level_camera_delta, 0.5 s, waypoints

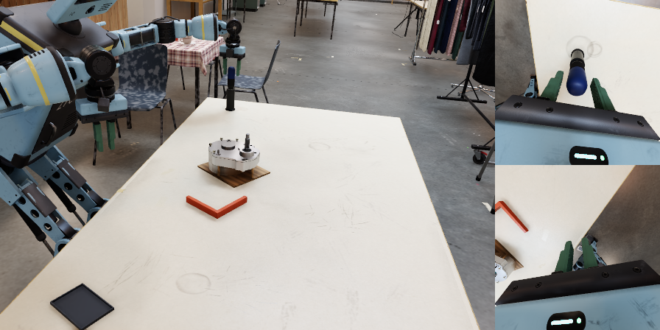R -335 450 1001, 0 100 0, -82 0 -57, 18. L -50 503 2013, -1 100 0, 96 1 -28, 52. Base. Camera 1446, 2 44 90, 100 -5 0

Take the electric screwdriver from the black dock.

R500500500 L500535501500500500500 B500500500
